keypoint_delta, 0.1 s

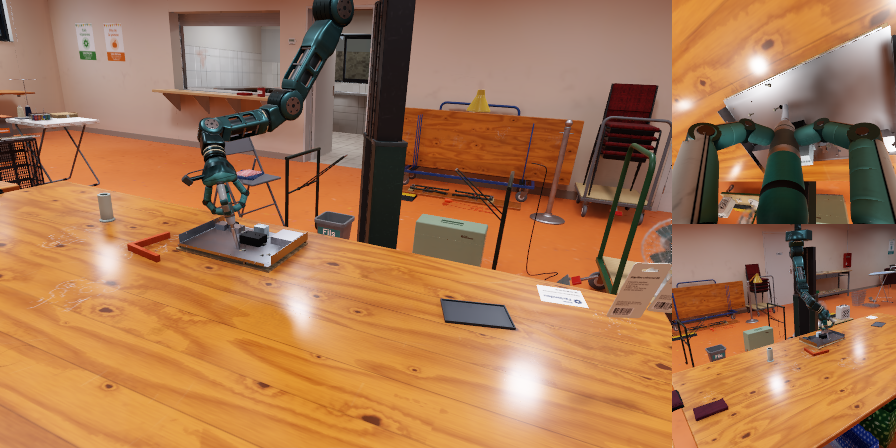R -278 381 1104, 24 96 -11, -19 16 97, 24, tips 0 -21 135, 18 11 134, -17 10 134. Base. Camera 494, 2 34 94, 100 -5 0

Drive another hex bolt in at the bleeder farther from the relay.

R513493494483506519489499490t500510494i484490487m516495488 B500500500
